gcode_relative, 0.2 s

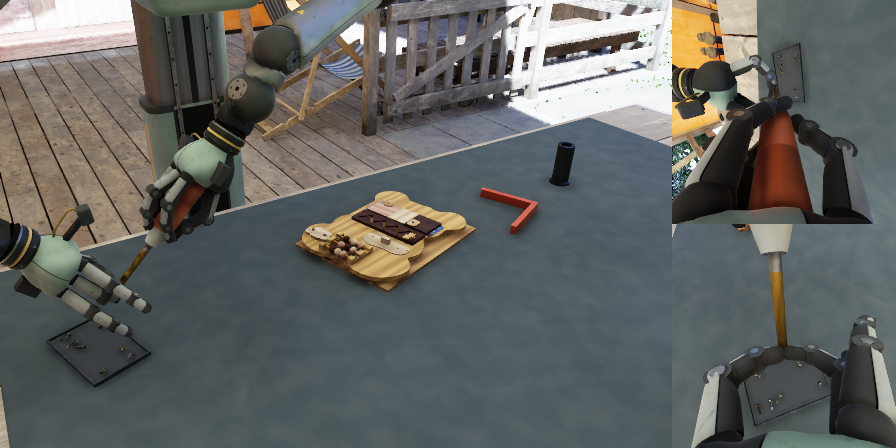R 519 -347 100, 0 71 -71, 100 0 0, 0, tips 0 -8 128, 23 85 143, 0 6 130, -23 78 145. L 518 -257 182, 1 -65 -76, -1 76 -65, 27, tips 0 15 144, 23 0 146, 0 -29 147, -23 -1 146. Base. Camera 1332 -454 644, -74 45 -50, 52 85 0

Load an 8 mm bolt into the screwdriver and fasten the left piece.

T1 M100 (index) 0.0 1.0 -1.0
T1 M100 (ring) 0.0 4.1 -2.1
T2 G91 G1 X0.0 Y3.4 Z3.7 A0.0 B0.0 C0.0 S12.0
